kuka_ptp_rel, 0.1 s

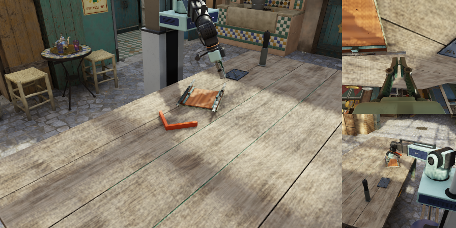R joints 40 79 72 72 21 -71 -70, 582 -348 86, 35 16 -92, -41 91 0, 6. Torso joints 680. Base. Camera 1290 -1474 610, -60 63 -50, 73 68 0

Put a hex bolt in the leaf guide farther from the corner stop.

PTP_REL {A1 1.44, A2 -0.79, A3 4.0, A4 4.0, A5 3.18, A6 0.54, A7 -2.85}
GRIP(3.2)
